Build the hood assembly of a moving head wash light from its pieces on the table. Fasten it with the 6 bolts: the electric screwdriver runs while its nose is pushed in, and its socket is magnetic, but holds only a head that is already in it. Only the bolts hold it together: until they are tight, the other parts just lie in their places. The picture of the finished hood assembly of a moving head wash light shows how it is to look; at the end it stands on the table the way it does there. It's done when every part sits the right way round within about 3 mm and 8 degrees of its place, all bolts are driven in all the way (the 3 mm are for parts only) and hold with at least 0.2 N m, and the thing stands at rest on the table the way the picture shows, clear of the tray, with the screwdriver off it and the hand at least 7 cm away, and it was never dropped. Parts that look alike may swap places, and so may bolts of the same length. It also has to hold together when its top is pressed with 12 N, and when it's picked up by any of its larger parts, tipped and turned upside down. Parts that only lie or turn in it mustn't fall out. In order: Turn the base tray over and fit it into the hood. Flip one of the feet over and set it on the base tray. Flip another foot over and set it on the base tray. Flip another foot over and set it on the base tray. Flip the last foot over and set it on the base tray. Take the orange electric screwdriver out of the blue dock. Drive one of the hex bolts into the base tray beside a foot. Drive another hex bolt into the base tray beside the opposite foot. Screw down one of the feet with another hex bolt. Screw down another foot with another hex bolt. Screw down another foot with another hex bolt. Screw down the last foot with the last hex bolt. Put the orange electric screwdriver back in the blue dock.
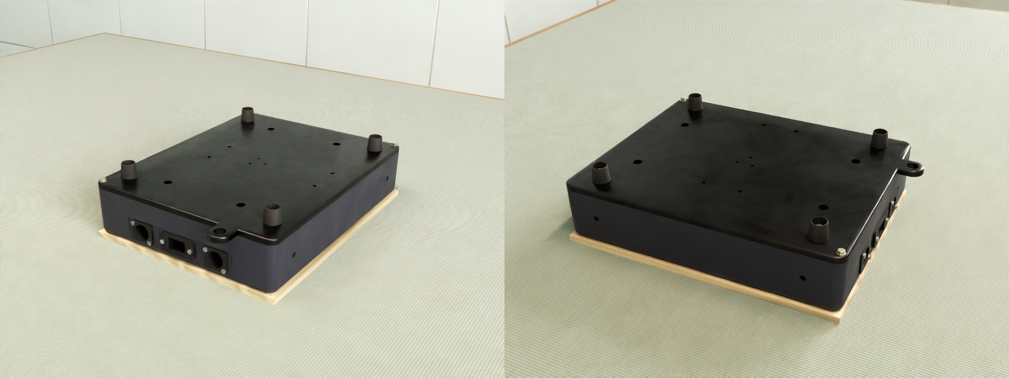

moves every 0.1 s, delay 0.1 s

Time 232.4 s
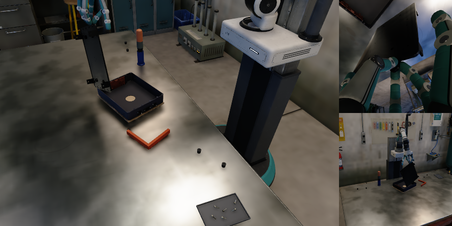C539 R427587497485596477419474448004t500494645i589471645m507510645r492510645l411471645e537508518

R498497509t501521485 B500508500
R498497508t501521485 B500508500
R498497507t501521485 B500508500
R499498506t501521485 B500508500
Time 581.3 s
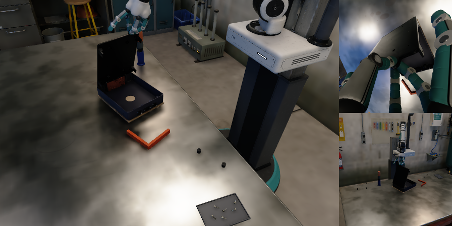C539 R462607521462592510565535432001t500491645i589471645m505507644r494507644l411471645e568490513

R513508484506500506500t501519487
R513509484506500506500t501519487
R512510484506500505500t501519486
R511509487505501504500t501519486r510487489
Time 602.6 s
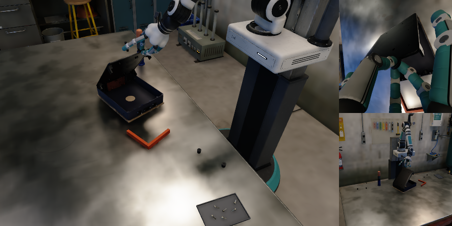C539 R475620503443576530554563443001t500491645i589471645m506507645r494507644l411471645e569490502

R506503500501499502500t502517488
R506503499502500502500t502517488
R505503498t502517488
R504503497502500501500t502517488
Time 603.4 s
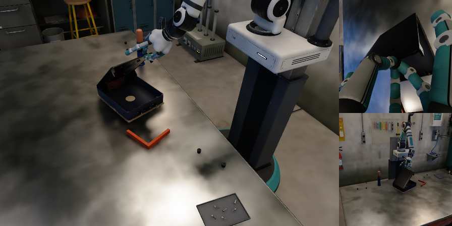C539 R479624500439572534550568447001t500491645i589471645m506507645r494507644l411471645e566492498

R505506497502499502500t502517488
R504505498t502517488
Rt502517488
Rt502517488
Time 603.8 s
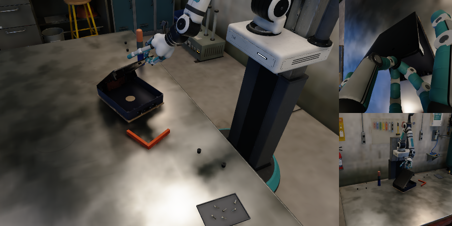C539 R480627498438570535550570449001t500491645i589471645m506507645r494507644l411471645e564493496

Rt502517488
Rt502517488
Rt502517488
Rt502517488
Rt502517488
Rt502517488m490483486
Rt502517488
Rt502517488
Rt502517488
Rt502517488
Rt502517488
Rt502517488
Rt502517488
Rt502517488
Rt502517488
Rt502517488
Rt502517488
Rt502517488
Rt502517488
Rt502517488
Rt502517488
Rt502517488
Rt502517488
Rt502517488
Rt502517488
Rt502517488
Rt502517488
Rt502517488
Rt502517488
Rt502517488
Rt502517488
Rt502517488
Rt502517488
Rt502517488
Rt502517488
Rt502517488
Rt502517488
Rt502517488
Rt502517488
Rt502517488
Rt502517489
Rt502517489
Rt502517488
Rt502517488
Rt502517488r509487490
Rt502517488
Rt502517488
Rt502517488
Rt502517488
Rt502517488
Rt502517488
Rt502517488
Rt502517488
Rt502517488
Rt502517488
Rt502517488
Rt502517488
Rt502517488r510487489
Rt502517488
Rt502517488
Rt502517489
Rt502516489
Rt502517488
Rt502517488
Rt502517488
Rt502517488
Rt502517489
Rt502516489
Rt502516489
Rt502517488
Rt502517488
Rt502517488
Rt502517489
Rt502516489
Rt502516489
Rt502517488
Rt502517488
Rt502517488
Rt502516489
Rt502516489
Rt502516489
Rt502517489
Rt502517489
Rt502516489
Rt502517488
Rt502517488
Rt502517488
Rt502516488
Rt502516488
Rt502516489
Rt502516489
Rt502516489
Rt502516489
Rt502516489
Rt502516489
Rt502516489
Rt502516489
Rt502516489
Rt502516489
Rt502516489
Rt502516489
Rt502516489
Rt502516489
Rt502516489
Rt502516489
Rt502516489
Rt502516489
Rt502516489m490482486
Rt502516489
Rt502516489
Rt502516489
Rt502516489
Rt502516489
Rt502516489
Rt502516489
Rt502516489
Rt502516489
Rt502516489
Rt502516489
Rt502516489
Rt502516489
Rt502516490
Rt502516490
Rt502516489
Rt502516489
Rt502516489
Rt502516489
Rt502516489
Rt502516489
Rt502516489
Rt502516489
Rt502516489
Rt502516489
Rt502516489
Rt502516489
Rt502516489
Rt502516489
Rt502516489
Rt502516489
Rt502516489
Rt502516489
Rt502516489
Rt502516489
Rt502516489
Rt502516489
Rt502516489
Rt502516489
Rt502516489
Rt502516489
Rt502516489
Rt502516489
Rt502516489
Rt502516489
Rt502516489
Rt502516489
Rt502516489
Rt502516489
Rt502516489
Rt502516489
Rt502516489
Rt502516489
Rt502516489
Rt502516489
Rt502516489
Rt502516489
Rt502517489
Rt502517489
Rt502516489
Rt502516488
Rt502517488
Rt502516489
Rt502516489
Rt502516489
Rt502516489
Rt502516489
Rt502516489
Rt502516489
Rt502516489
Rt502516489m489483486
Rt502516489
Rt502516489r511488489
Rt502516489
Rt502516489
Rt502516489
Rt502516489
Rt502516489
Rt502516489
Rt502516489
Rt502516489
Rt502516489
Rt502516489
Rt502516489
Rt502516489
Rt502516489
Rt502516489
Rt502516489
Rt502516489
Rt502516489
Rt502516489
Rt502516489
Rt502516489
Rt502516489
Rt502516489r510488489
Rt502516489
Rt502516489
Rt502516489
Rt502516489
Rt502516489
Rt502516489
Rt502516489
Rt502516489m490482485
Rt502516489
Rt502516489
Rt502516489
Rt502516489
Rt502516489
Rt502516489
Rt502516489
Rt502516489
Rt502516489
Rt502516489
Rt502516489
Rt502516489
Rt502516489
Rt502516489
Rt502516489
Rt502516489
Rt502516489
Rt502516489
Rt502516489
Rt502516489r510488490
Rt502516489
Rt502516489
Rt502516489
Rt502516489
Rt502516489
Rt502516489
Rt502516489
Rt502516489
Rt502516489
Rt502516489
Rt502516489
Rt502516489
Rt502516489
Rt502516489
Rt502516489
Rt502516489
Rt502516489
Rt502516489
Rt502516489
Rt502516489
Rt502516489
Rt502516489
Rt502516489
Rt502516489
Rt502516489
Rt502516489
Rt502516489
Rt502516489
Rt502516489
Rt502516489
Rt502516489
Rt502516489
Rt502516489
Rt502516489
Rt502516489
Rt502516489
Rt502516489
Rt502516489
Rt502516489
Rt502516489
Rt502516489
Rt502516489
Rt502516489m489482485
Rt502516489
Rt502516489
Rt502516489
Rt502516489
Rt502516489
Rt502516489
Rt502516489
Rt502516489
Rt502516489
Rt502516489
Rt502516489
Rt502516489
Rt502516489
Rt502516489
Rt502516489
Rt502516489
Rt502516489
Rt502516489
Rt502516489
Rt502516489
Rt502516489
Rt502516489
Rt502516489
Rt502516489
Rt502516489
Rt503516489
Rt503516489
Rt503516489
Rt503516489
Rt503516489
Rt503516489
Rt503516489
Rt503516489
Rt503516489
Rt503516489
Rt503516489
Rt503516489
Rt503516489
Rt503516489
Rt503516489
Rt503516489
Rt503516489
Rt503516489
Rt503516489
Rt503516489
Rt503516489
Rt503516489
Rt503516489
Rt503516489
Rt503516489
Rt503516489
Rt503516489
Rt503516489
R501499501t503516489
R503502499501500501500t503516489
R506507497502500502500t503516489
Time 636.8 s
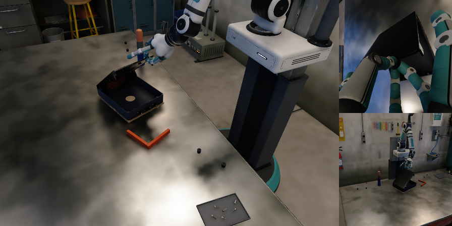C539 R480627499437570535549570449001t500491645i589471645m506507644r494507644l411471645e564494495

R508512494504500503500t503516489
R510516492505500503500t503516489
R511519491505500504500t503516489
R510520492506500504500t503516489
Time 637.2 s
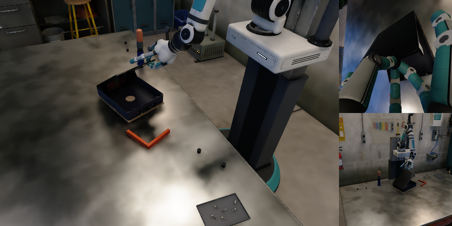C539 R483632496435565539546575453001t500491645i589471645m506507644r494507644l411471645e558499488

R510521493506501504500t503516489
R510521492505501504500t503516489
R509521492505500504500t503516489
R508521493505500504500t503516489
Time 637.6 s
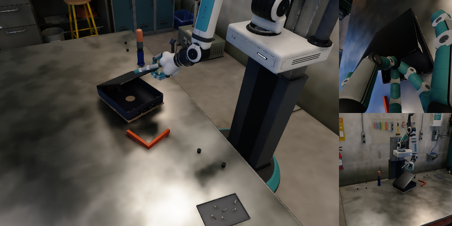C539 R487642492431557545541582459001t500491645i589471645m506507645r494507644l411471645e551509477

R508522494505500504500t503516489
R507522494505500504500t503516489
R506522495505500503500t503516489
R505522496505501503500t503516489
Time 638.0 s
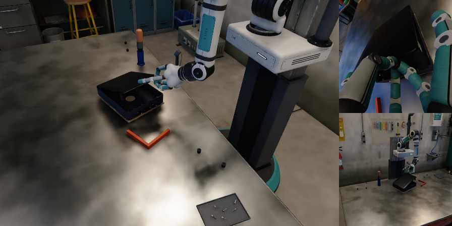C539 R490651489428549549536587466002t500492645i589471645m506507645r495508644l411471645e546521466

R504518497505500503500t503516490
R503514498503500502500t503516490r509487489
R502508499501500501500t503515490
Rt503516489
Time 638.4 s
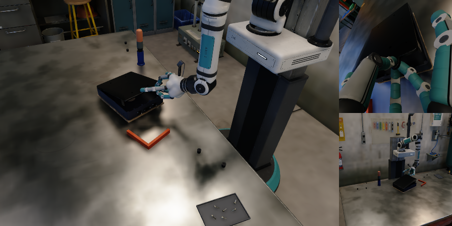C539 R491659487427543552532590471002t500492645i589471645m506507645r494508645l411471645e543530460

R501499501500500500500t503515490
Rt503515490
Rt503515490
Rt503515490
Rt503515490
Rt503515490
Rt503515490
Rt503515490
Rt503515490
Rt503515490r509486489
Rt503515490
Rt503515490
Rt503515490
Rt503515490
Rt503515490
Rt503515490
Rt503515490
Rt503515490
Rt503515490
Rt503515490
Rt503515490
Rt503515490
Rt503515490
Rt503515490r510486488
Rt503515490m488481484
Rt503515490
Rt503515490
Rt503514491
Rt503514491
Rt503514490
Rt503515490
Rt503515490
Rt503514491
Rt503514491
Rt503514491
Rt503514491
Rt503514491
Rt503514491
Rt503514491
Rt503514490
Rt503514490r509485488
Rt503514491
Rt503514491
Rt503514491
Rt503514491
Rt503514491
Rt503514491
Rt503514491
Rt503514491
Rt503514491
Rt503514491
Rt503514491
Rt503514491m488481483
Rt503514491
Rt503514491
Rt503514491
Rt503514491
Rt503514491
Rt503514492
Rt503514492
Rt503514491
Rt503514491
Rt503514491
Rt503514491
Rt503514491
Rt503514491
Rt503514491
Rt503514491r510485488
Rt503514491
Rt503514491
Rt503514491
Rt503514491
Rt503514491
Rt503514491
Rt503514491
Rt503514491
Rt503514491
Rt503514491
Rt503514491
Rt503514491
Rt503514491
Rt503514491
Rt503514491
Rt503514491
Rt503514491
Rt503514491
Rt503514491m489481484
Rt503514491
Rt503514491
Rt503514491
Rt503514491
Rt503514491
Rt503514491
Rt503514491
Rt503514491
Rt503514491
Rt503514491
Rt503514491
Rt503514491
Rt503514491
Rt503514491
Rt503514491
Rt503514491
Rt503514491
Rt503514491
Rt503514491
Rt503514491
Rt503514491
Rt503514491
Rt503514491
Rt503514491
Rt503514491
Rt503514491
Rt503514491
Rt503514491
Rt503514491
Rt503514491
Rt503514491
Rt503514491
Rt503514491
Rt503514491
Rt503514491
Rt503514491
Rt503514491
Rt503514491
Rt503514491r510485487
Rt503514491
Rt503514491
Rt503514491
Rt503514491
Rt503514491
Rt503514491
Rt503514491
Rt503514491
Rt503514491
Rt503514491
Rt503514491
Rt503514491
Rt503514491
Rt503514491
Rt503514491
Rt503514491r509485488
Rt503514491
Rt503514491
Rt503514491
Rt503514491
Rt503514491
Rt503514491
Rt503514491
Rt503514491
Rt503514491
Rt503514491
Rt503514491
Rt503514491
Rt503514491
Rt503514491
Rt503514491
Rt503514491
Rt503514491
Rt503514491
Rt503514491
Rt503514491
Rt503514491
Rt503514491
Rt503514491
Rt503514491
Rt503514491
Rt503514491
Rt503514491
Rt503514491
Rt503514491
Rt503514491
Rt503514491
Rt503514491
Rt503514491
Rt503514491m489481483
Rt503514491
Rt503514491
Rt503514491
Rt503514491
Rt503514491
Rt503514491
Rt503514491
Rt503514491
Rt503514491
Rt503514491
Rt503514491
Rt503514491
Rt503514491
Rt503514491
Rt503514491
Rt503514491
Rt503514491
Rt503514491
Rt503514491
Rt503514491m489481484
Rt503514491
Rt503514491
Rt503514491
Rt503514491
Rt503514491
Rt503514491
Rt503514491
Rt503514491
Rt503514491
Rt503514491
Rt503514491
Rt503514491
Rt503514491
Rt503514491
Rt503514491
Rt503514491
Rt503514491
Rt503514491
Rt503514491
Rt503514491
R501500501500500500500t503512493m491483487r508486489
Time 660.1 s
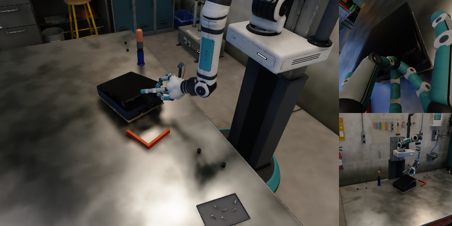C539 R491659487426543553532590471002t500491645i589471645m506507645r494507644l411471645e543531460

R501502501501500501500t502510494m492484488r508487490
R501505500502500502500t502510494m493485489r507488491
R502507500503500502500t502509494m493486489
R502507500503500502500t502509495m493486490r506489492
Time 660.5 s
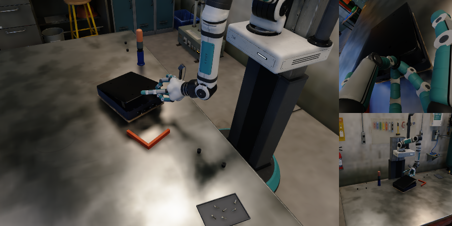C539 R492661487425539554529592474002t500491645i589471645m506507645r494507644l411471645e543535458

R502507501502500502500t502509495
R502505502501500502500t502509495
R502503502501500501500t502509495r506490493
R501502501501500501500t502509495
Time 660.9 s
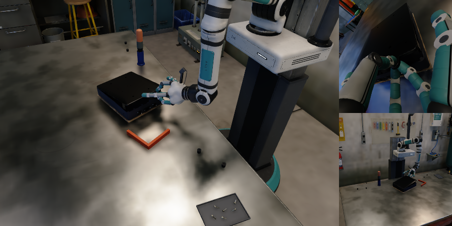C539 R492664487424536555527593476002t500491645i589471645m506507645r494507644l411471645e542540455

R500501500t502509495
R500501499501500501500t502509495
R500502500t502509495
R501502501t502509495m494487490
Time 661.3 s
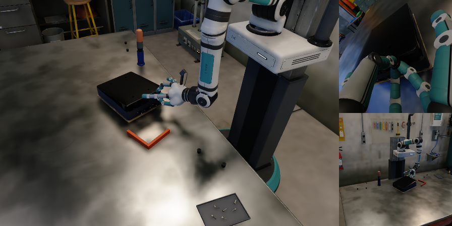C539 R492665486424534555526594478002t500491645i589471645m506507645r494507645l411471645e542541455

R501502501501500501500t502509495
R502502501t502509495
R502503500501500501500t502509495
R501505500502500502500t502509495
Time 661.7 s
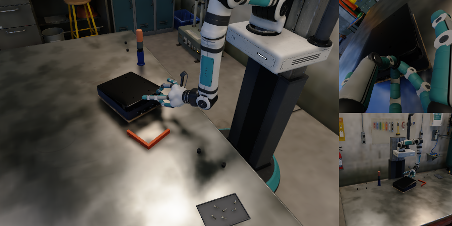C539 R492666486423532556524595479002t500491645i589471645m506507645r494507645l411471645e542544453

R501508500503500503500t502509495
R501510500503500503500t502509495
R501511500503500502500t502509495
R501511500502500502500t502509495
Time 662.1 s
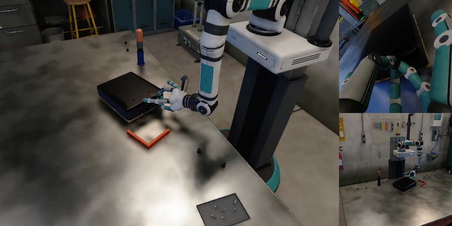C539 R492670486422527557521596483002t500491645i589471645m506507645r494507645l411471645e541550451

R501507501502500501500t502509495
R501504501t502509495r505490493
R500503501t502509495
R500503501500500501500t502509495
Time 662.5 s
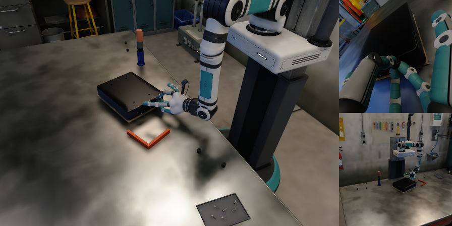C539 R493673486422524558519597486002t500491645i589471645m506507645r494507645l411471645e541556450

Rt502509495
Rt502508495m493487491
Rt502509495
Rt502509495
Rt502509495m493488491
Rt501507497m495491494r504494496
Rt500502499m499497498r501498499
Rt500499500m500501500r500501500
R500500502
Rt500500499m500501499r500501499
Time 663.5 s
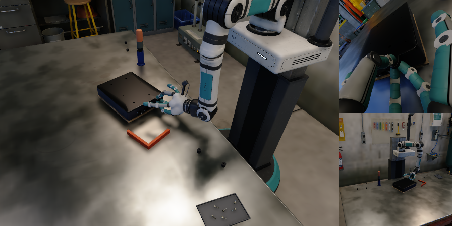C539 R493674486422523558518597486006t500488646i589471645m507508645r493508645l411471645e541557450

R500500502t500500499m501501499r499501499
Rt500497500m502502500r498503500
Rt500494500i509497495m503505501r497504501l491497495
Rt500493501i516495491m503505502r497505502l487496492
Rt500496501i516495490m502505502r498504502l484495490
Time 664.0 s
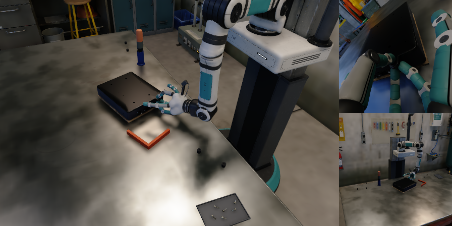C539 R492674486422523558519597486012t500484646i591470644m509510645r491510644l409470644e541558450

Ri513496490m501503501r499503501l487496491
Rt500501500i509497493r499502501l490497492
Rt500501500i506498495l493498494
Rm500501500
